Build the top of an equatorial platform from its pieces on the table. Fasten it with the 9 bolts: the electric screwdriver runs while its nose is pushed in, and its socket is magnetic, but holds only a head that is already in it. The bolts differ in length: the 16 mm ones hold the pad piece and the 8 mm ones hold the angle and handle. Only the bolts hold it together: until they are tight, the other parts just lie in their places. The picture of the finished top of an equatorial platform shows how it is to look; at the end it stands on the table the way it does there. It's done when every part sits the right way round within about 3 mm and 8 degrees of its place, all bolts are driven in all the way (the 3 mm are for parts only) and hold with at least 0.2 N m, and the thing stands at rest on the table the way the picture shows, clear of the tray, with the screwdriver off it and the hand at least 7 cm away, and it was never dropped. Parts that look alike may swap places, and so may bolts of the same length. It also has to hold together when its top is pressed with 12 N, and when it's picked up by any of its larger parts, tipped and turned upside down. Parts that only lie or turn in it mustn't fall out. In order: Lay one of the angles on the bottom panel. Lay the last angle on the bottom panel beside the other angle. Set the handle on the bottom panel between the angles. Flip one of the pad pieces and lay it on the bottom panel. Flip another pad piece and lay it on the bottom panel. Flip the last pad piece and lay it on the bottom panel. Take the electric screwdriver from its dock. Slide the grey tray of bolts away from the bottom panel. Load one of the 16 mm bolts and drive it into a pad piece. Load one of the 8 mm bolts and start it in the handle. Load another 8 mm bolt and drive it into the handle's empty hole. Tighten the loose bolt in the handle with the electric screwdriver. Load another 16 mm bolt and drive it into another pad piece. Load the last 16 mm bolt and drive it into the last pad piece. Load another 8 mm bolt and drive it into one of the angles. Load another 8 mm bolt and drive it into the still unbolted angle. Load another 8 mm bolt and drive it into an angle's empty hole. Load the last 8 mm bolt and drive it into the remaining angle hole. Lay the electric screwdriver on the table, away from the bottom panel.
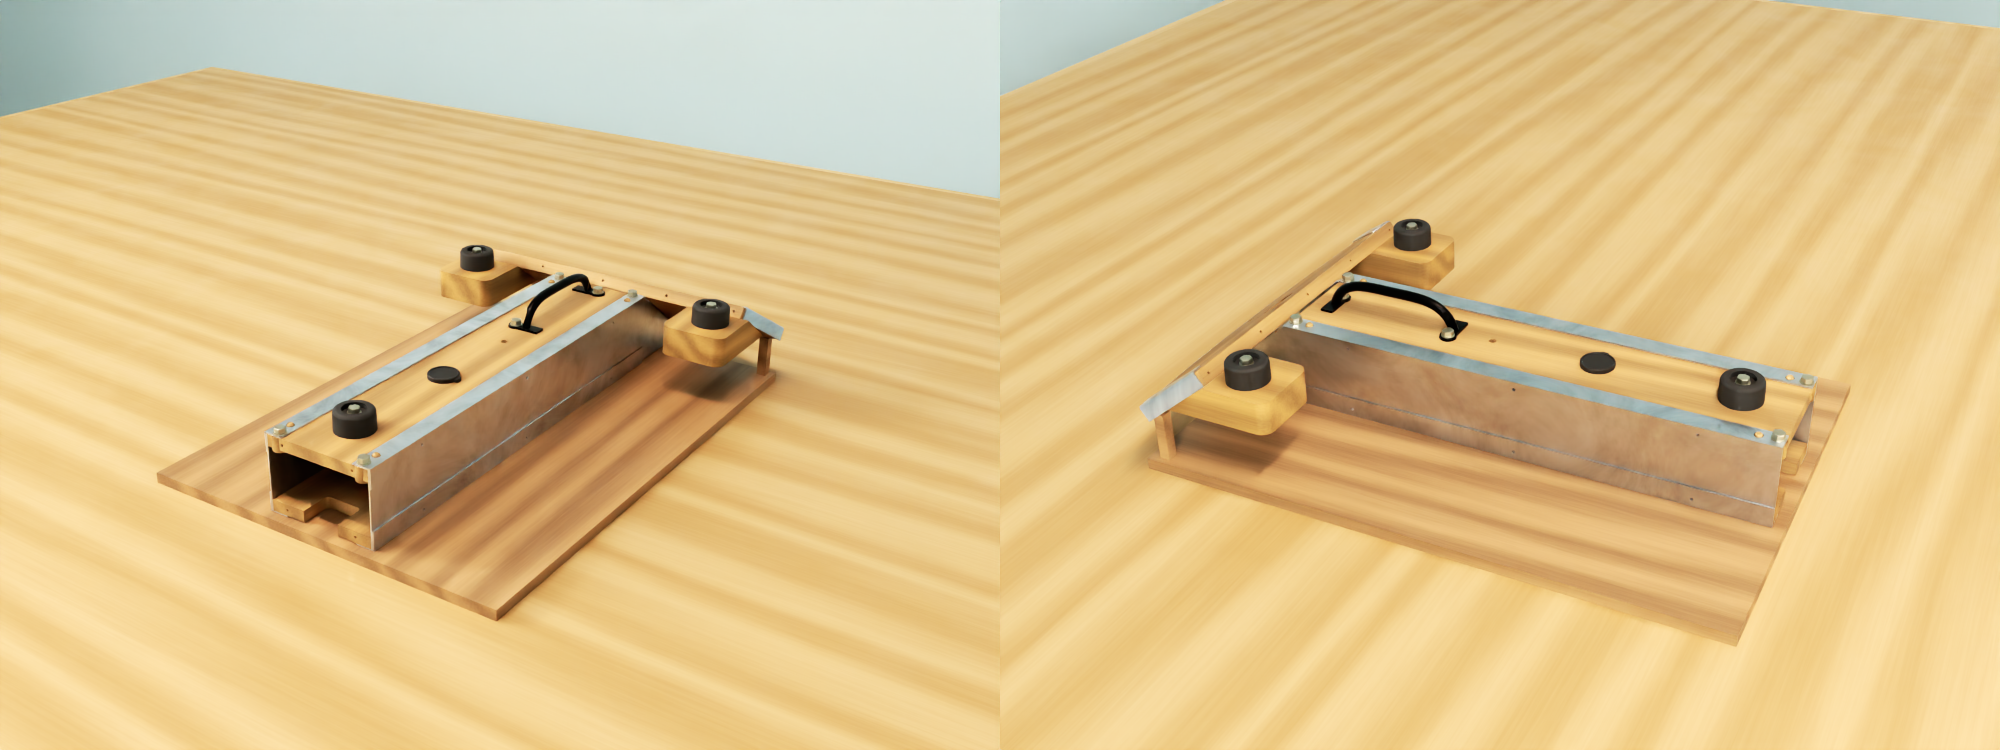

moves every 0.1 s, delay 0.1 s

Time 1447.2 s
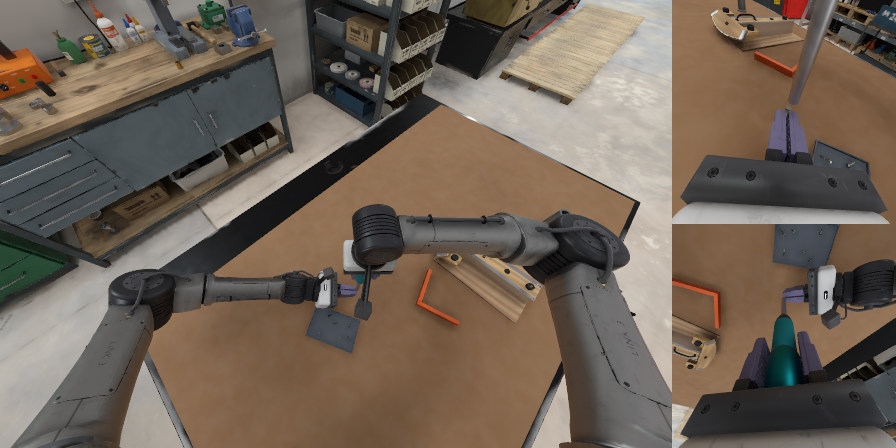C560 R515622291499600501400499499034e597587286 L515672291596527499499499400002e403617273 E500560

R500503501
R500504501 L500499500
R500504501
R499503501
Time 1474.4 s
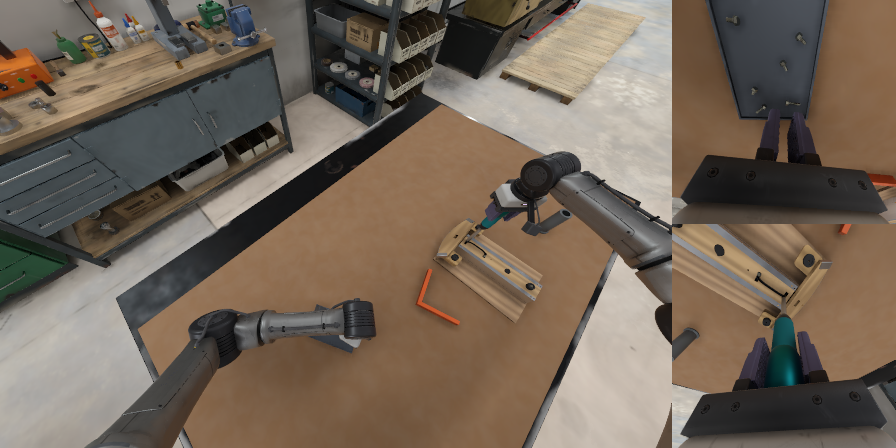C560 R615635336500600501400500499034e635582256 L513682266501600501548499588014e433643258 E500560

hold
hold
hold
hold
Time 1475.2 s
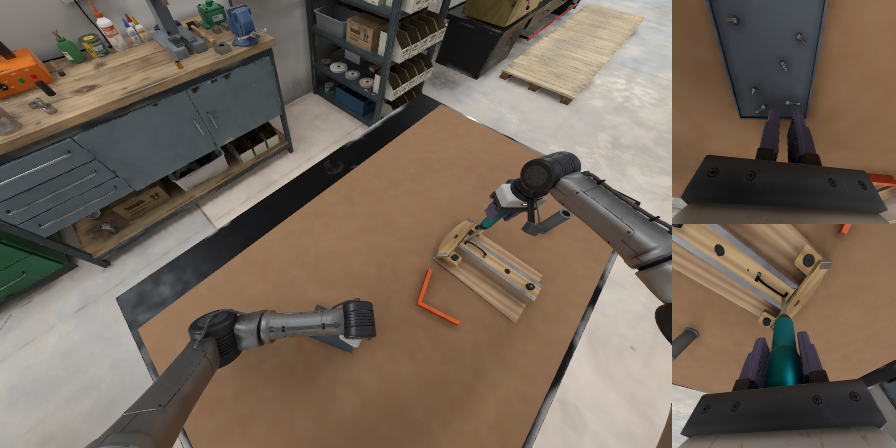C560 R615635336500600501400500499034e635582256 L513682266501600501548499588014e433643258 E500560

hold
hold
hold
hold
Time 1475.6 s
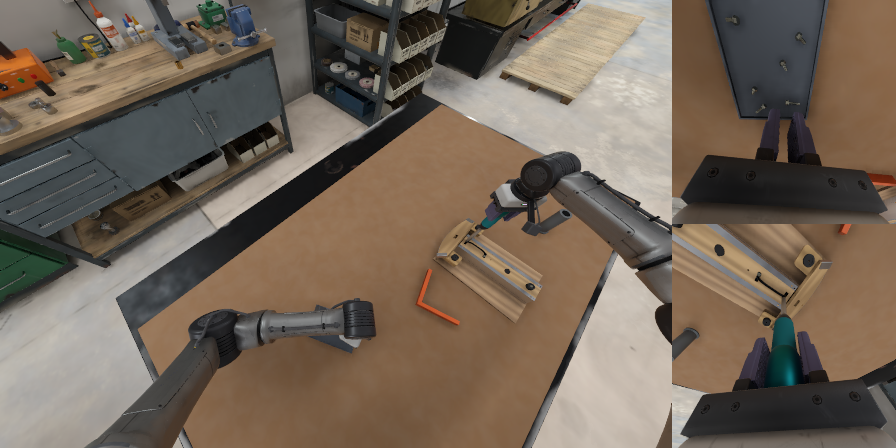C560 R615635336500600501400500499034e635582256 L513682266501600501548499588014e433643258 E500560

R499501500
hold
hold
R499502500
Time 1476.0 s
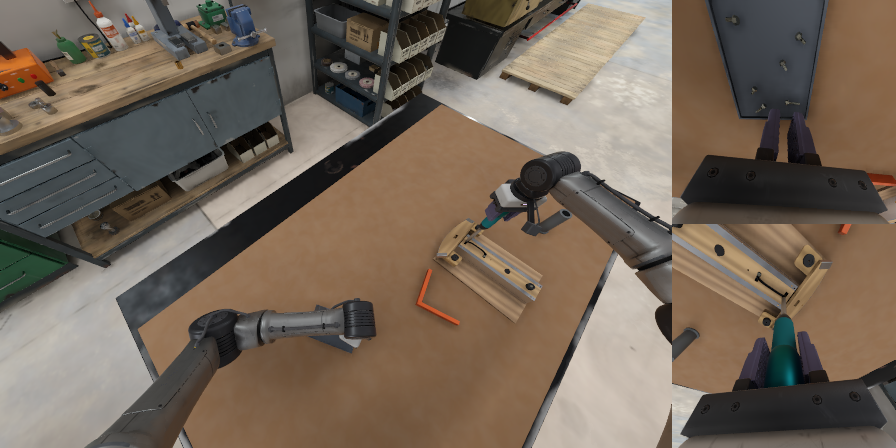C560 R615635336500600501400500499034e635582256 L513682266501600501548499588014e433643258 E500560

R498503500
R499504500
R499504500
R499505499
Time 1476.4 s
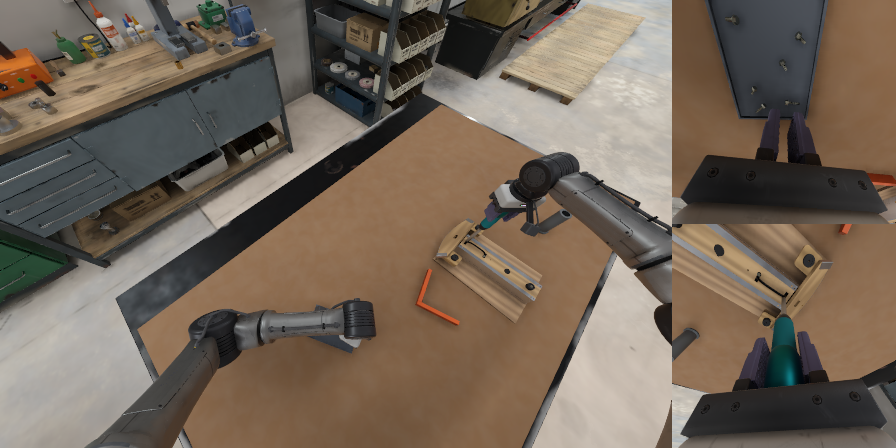C560 R615636336500600501400500499034e635582256 L513682266501600501548499588014e433643258 E500560

R499505499
hold
hold
hold
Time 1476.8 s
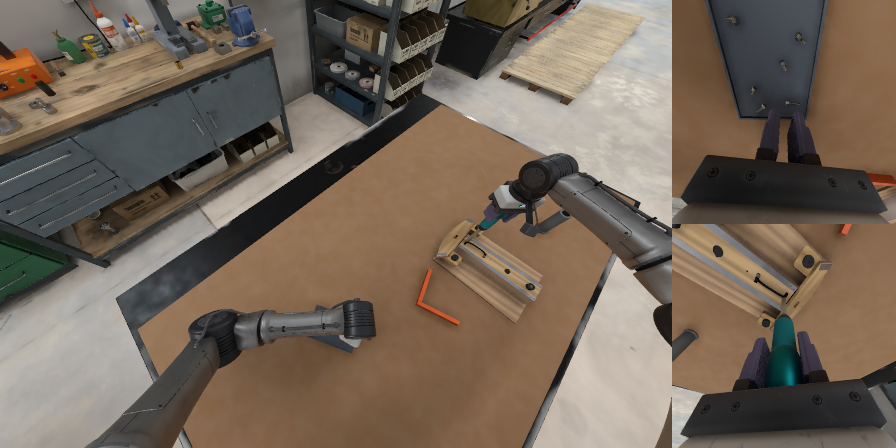C560 R615636336500600501400500499034e635583256 L513682266501600501548499588014e433643258 E500560

hold
hold
hold
hold
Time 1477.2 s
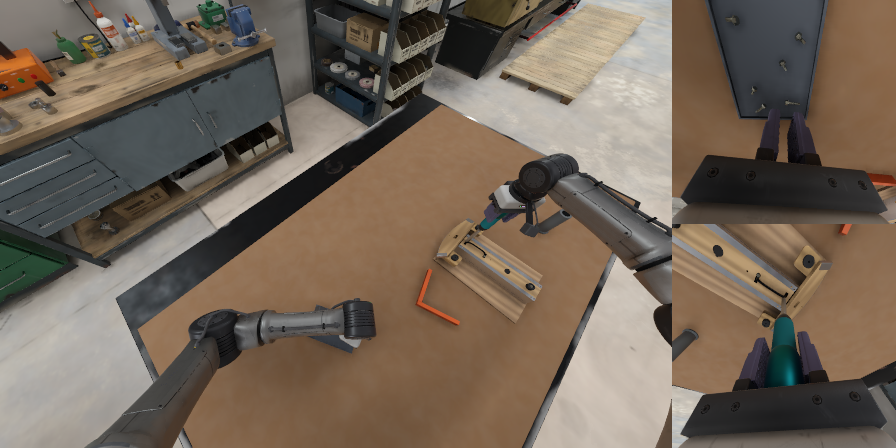C560 R615636336500600501400500499034e635583256 L513682266501600501548499588014e433643258 E500560

hold
hold
hold
hold
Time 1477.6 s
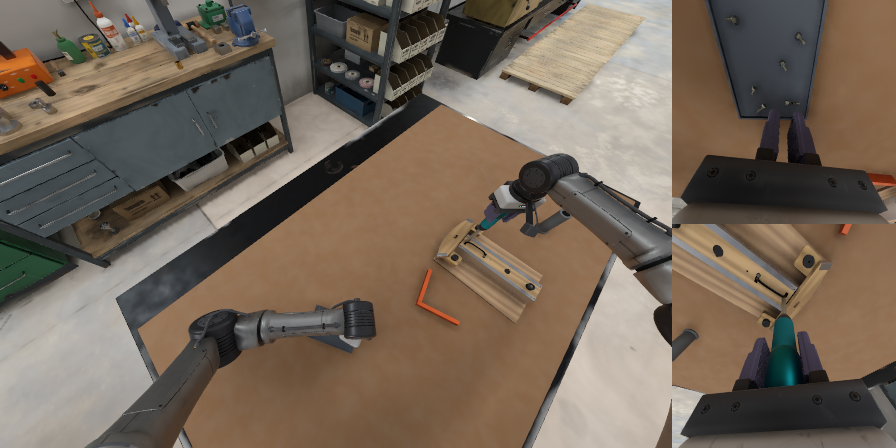C560 R615636336500600501400500499034e635583255 L513682266501600501548499588014e433643258 E500560

hold
hold
hold
hold
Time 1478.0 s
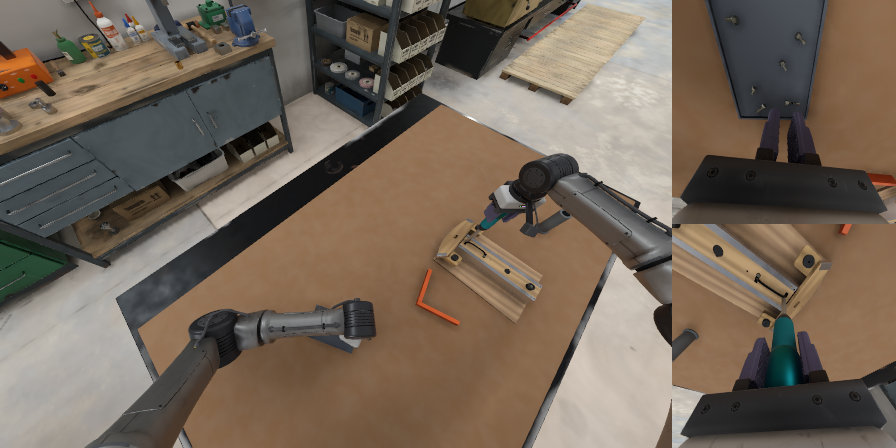C560 R615636336500600501400500499034e635583255 L513682266501600501548499588014e433643258 E500560

hold
hold
hold
hold
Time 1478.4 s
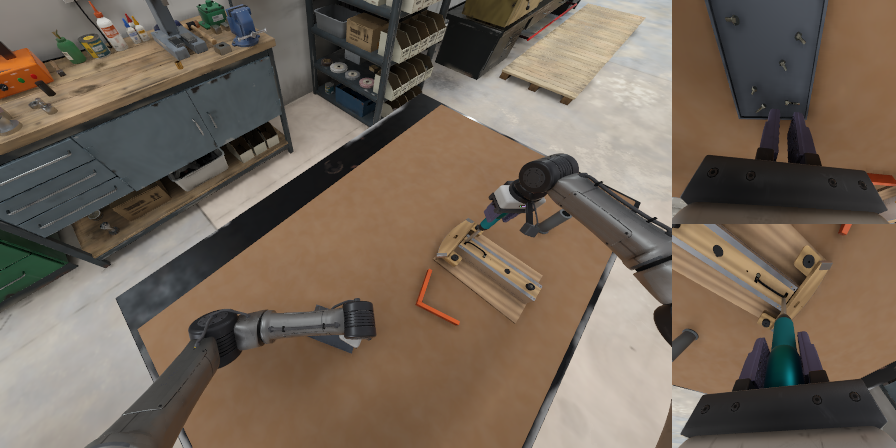C560 R615636336500600501400500499034e635583255 L513682266501600501548499588014e433643258 E500560

hold
hold
R499504500
R499505500
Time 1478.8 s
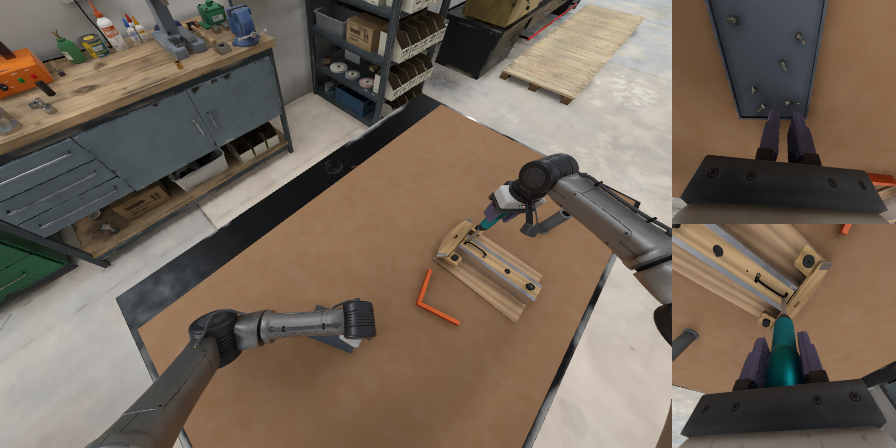C560 R615636336500600501400500499034e635583255 L513682266501600501548499588014e433643258 E500560

hold
R499502499
hold
R500502499
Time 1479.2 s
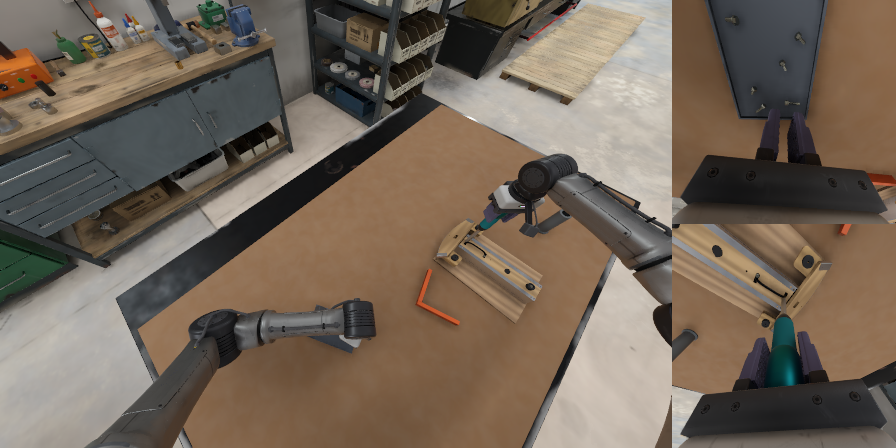C560 R615636336500600502400500499034e635583256 L513682266501600501548499588014e433643258 E500560

R500503499
R499504499
R498505499
R498505499
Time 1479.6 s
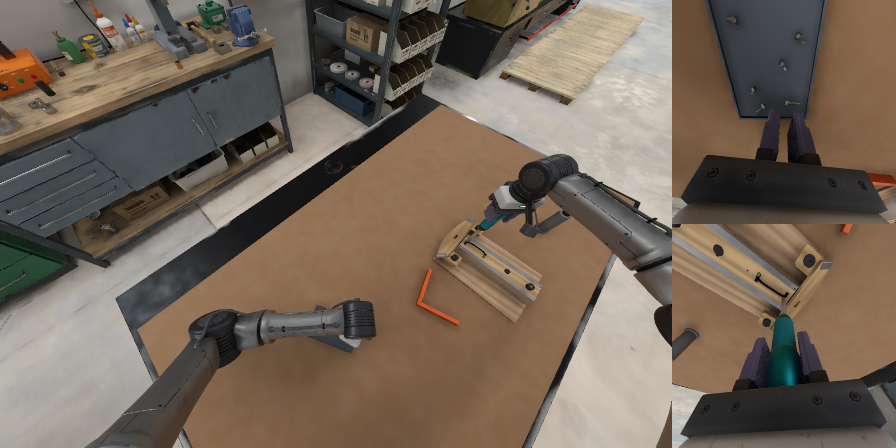C560 R615637336501600502400501499034e635583255 L513682266501600501548499588014e433643258 E500560

R498505499
R499505500
hold
R498504498
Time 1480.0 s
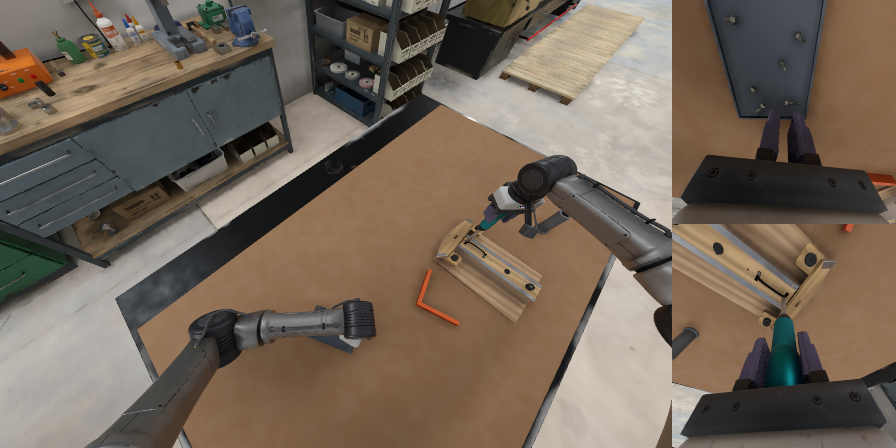C560 R615637336501600502400501499034e635583255 L513682266501600501548499588014e433643258 E500560

R498504499
hold
R498505498
hold
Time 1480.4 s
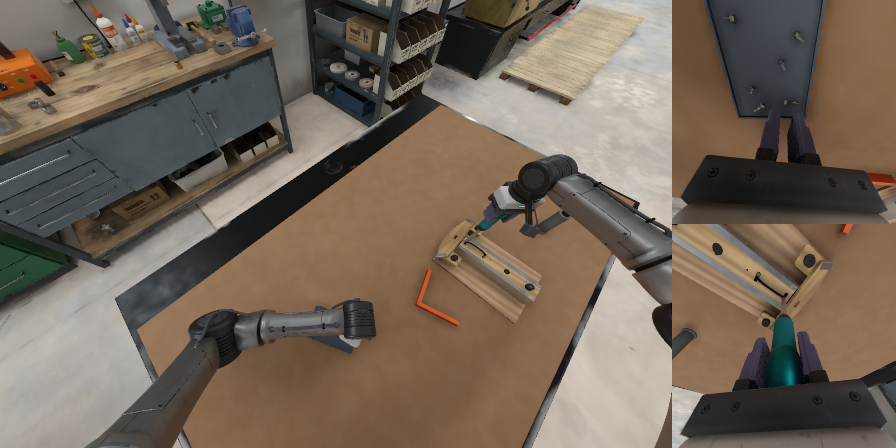C560 R615637336499600502400500498034e635583255 L513682266501600501548499588014e432643258 E500560

R497505499
hold
L500500499
hold
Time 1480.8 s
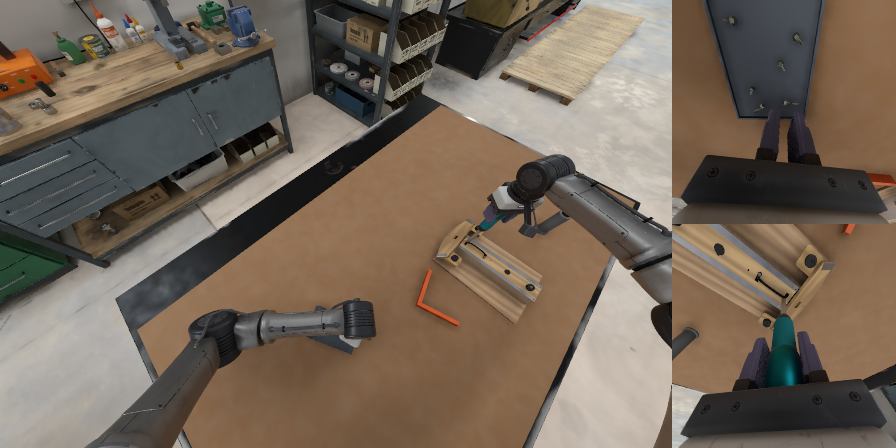C560 R615637336501600501400501499034e635583256 L513682266501600501548499588014e433643258 E500560

hold
hold
R498505499
hold
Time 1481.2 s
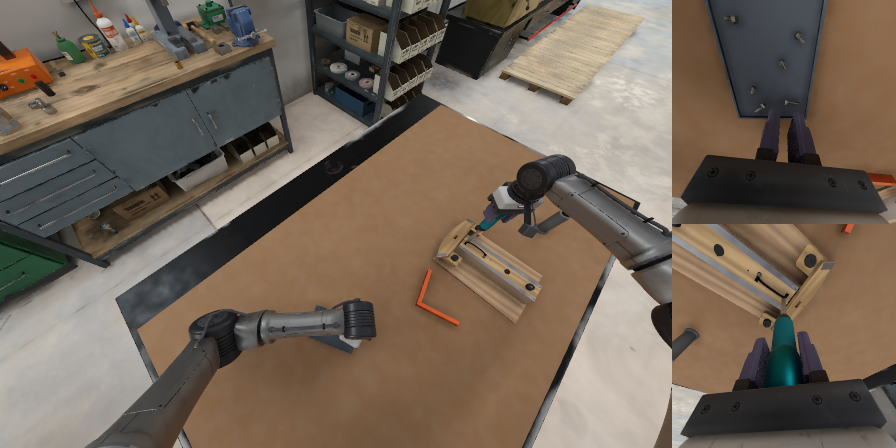C560 R615637336501600501400501499034e635583256 L513682266501600501548499588014e433643258 E500560

R498505498
hold
hold
hold
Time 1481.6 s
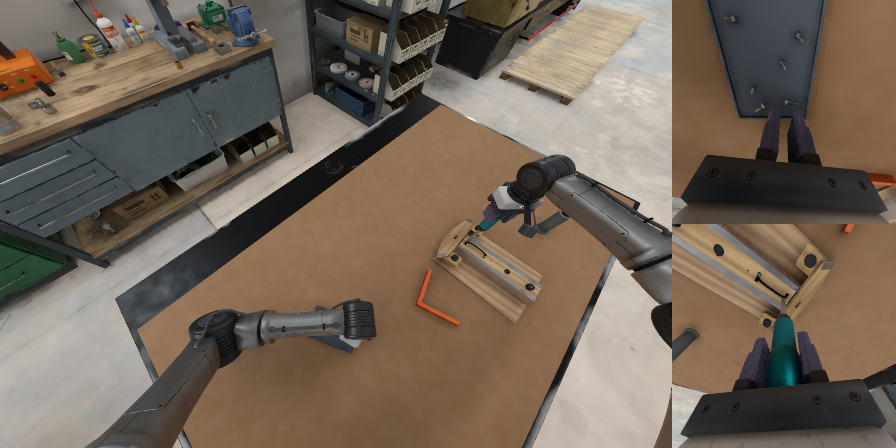C560 R615637336501600501400501499034e635583256 L513682266501600501548499588014e433643258 E500560

hold
hold
hold
hold
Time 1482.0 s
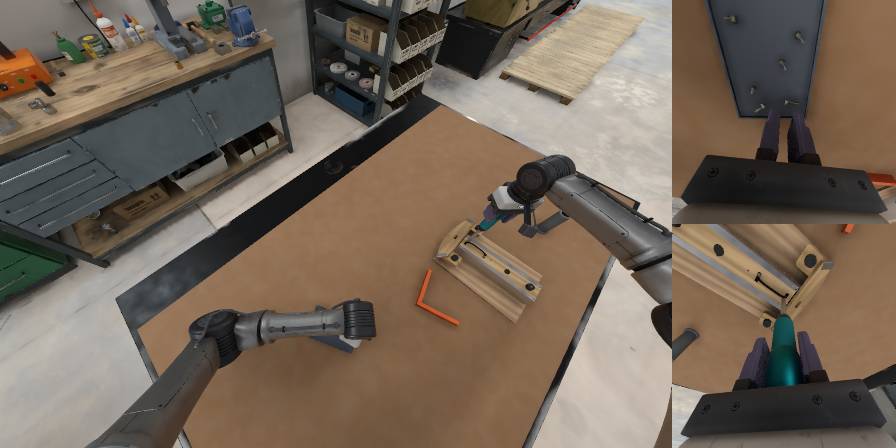C560 R615637336501600501400501499034e635583256 L513682266501600501548499588014e433643258 E500560

hold
hold
hold
hold
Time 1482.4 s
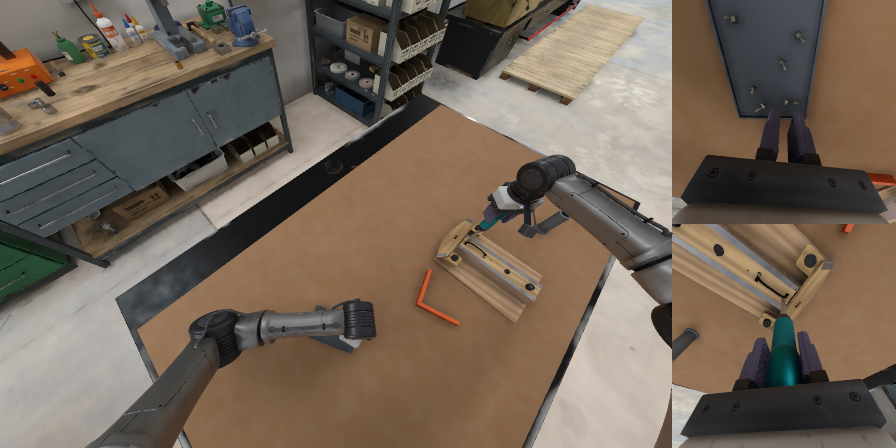C560 R615637336501600501400501499034e635583256 L513682266501600501548499588014e433643258 E500560

hold
hold
hold
hold
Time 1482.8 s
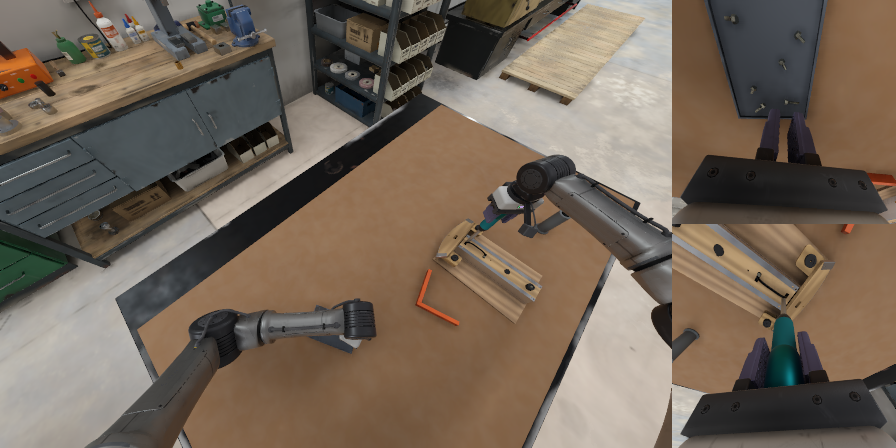C560 R615637336501600501400501499034e635583256 L513682266501600501548499588014e433643258 E500560

hold
hold
hold
hold
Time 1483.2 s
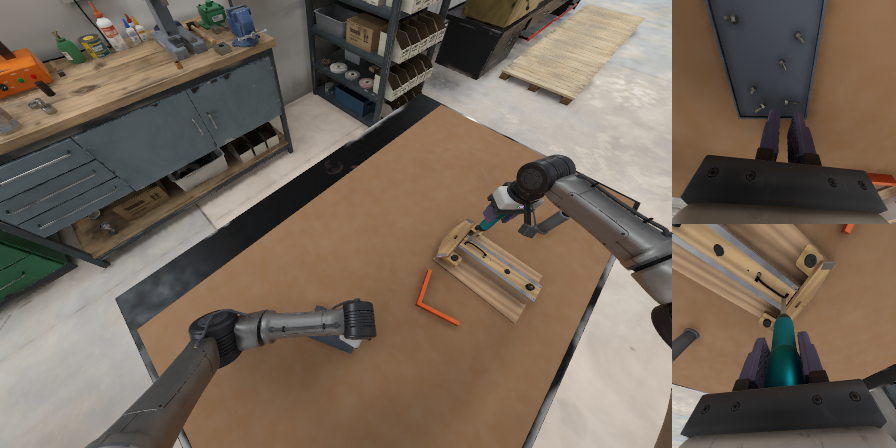C560 R615637336501600501400501499034e635583256 L513682266501600501548499588014e433643258 E500560

hold
hold
hold
hold
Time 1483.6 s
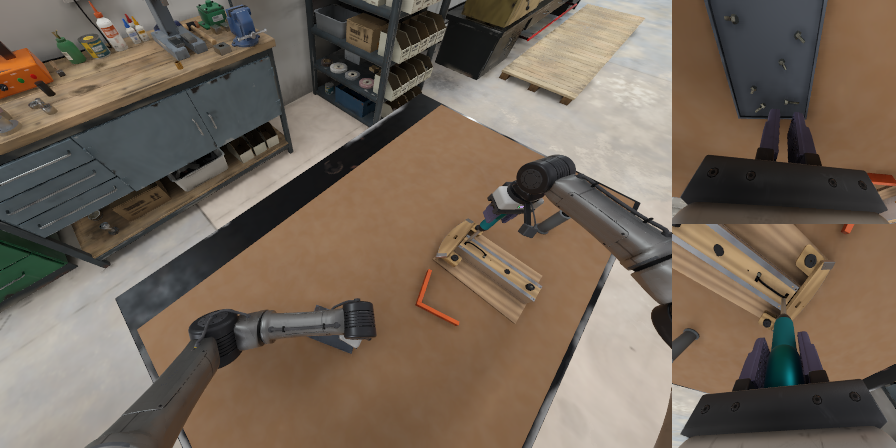C560 R615637336501600501400501499034e635583256 L513682266501600501548499588014e433643258 E500560

hold
hold
hold
R498502499
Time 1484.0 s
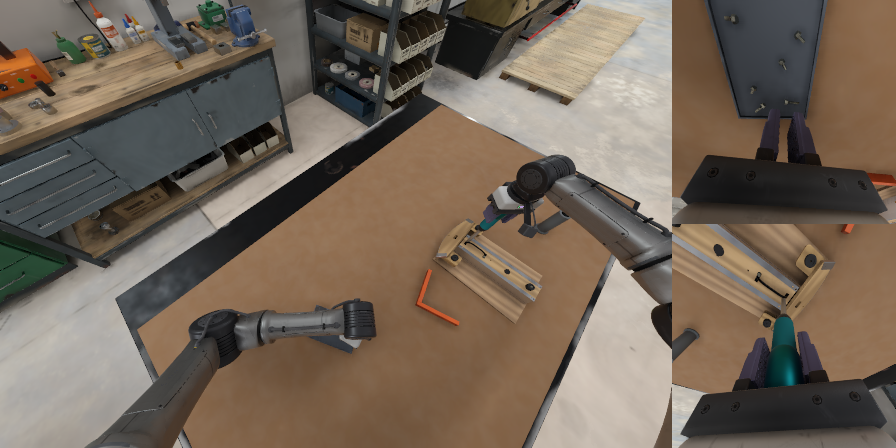C560 R615637336501600501400501499034e635583256 L513682266501600501548499588014e433643258 E500560

R499500499
R502500499501499505500
R507500499501499508500
R512501499501500512500
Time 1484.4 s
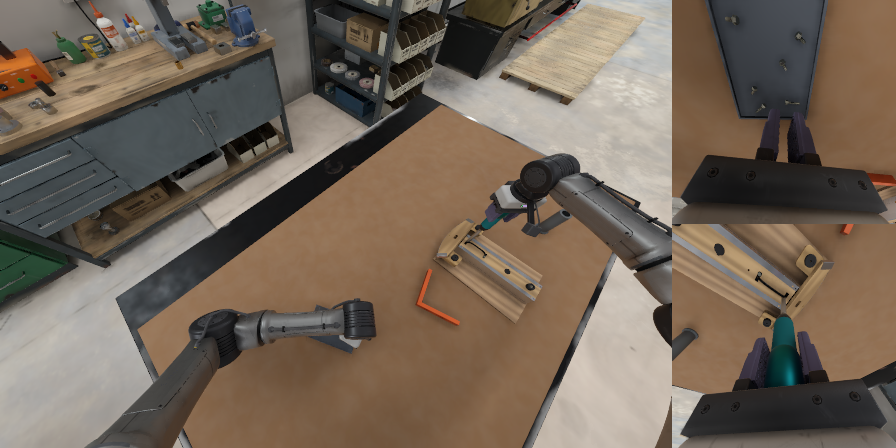C560 R616636336499600501400499498034e635583255 L513682266501600501548499588014e433643258 E500560

R516502499501501515500
R518503498501501517500
R520506496501501517500
R521510493500502516500
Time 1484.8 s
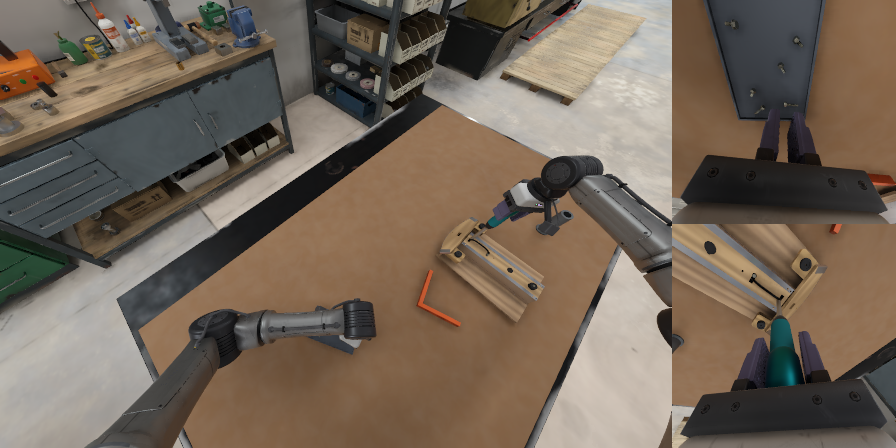C560 R622636337482598502402482497037e637584253 L513682266501600501548499588014e433643258 E500560

R518509494500501516500
R517510496499501517500
R517510496499502516500
R514509493498502513500
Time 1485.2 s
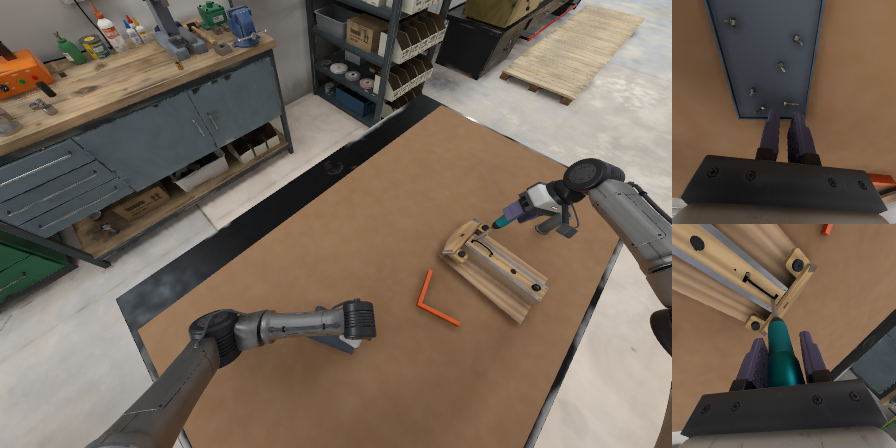C560 R629637337465594503406465496038e636586253 L513682266501600501548499588014e433643258 E500560

R507506493498501509500
R499497497498500502500
R495492500499500499500
R495490501499500499500e503492499
